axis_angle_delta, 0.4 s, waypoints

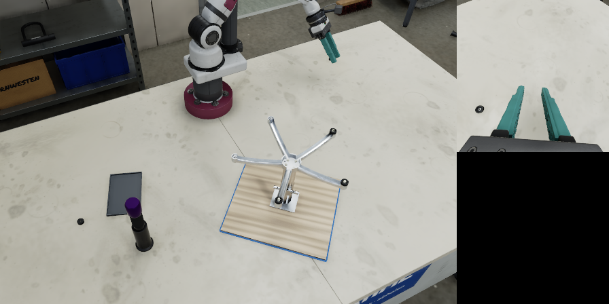R 74 467 100, 54 30 -79, 59 -80 11, 32. Camera 1041 -421 1014, -59 28 -75, 43 90 0

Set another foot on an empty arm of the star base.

position: -8.8 6.7 -4.8; rotation: -0.12 0.61 0.78 17.7
